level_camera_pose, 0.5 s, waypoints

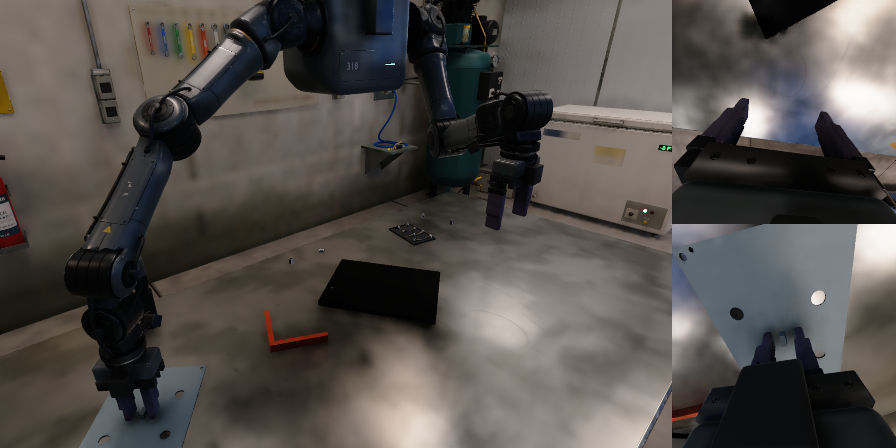R -359 590 516, 0 100 0, -100 0 -8, 30. L 347 312 742, 0 100 1, 77 -1 64, 94. Base. Camera 608, 0 40 92, 100 1 0
R410648379500600500400500492030 L587578436500600501577499564094 B500500500

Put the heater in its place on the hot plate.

R410648379500600500400500492000
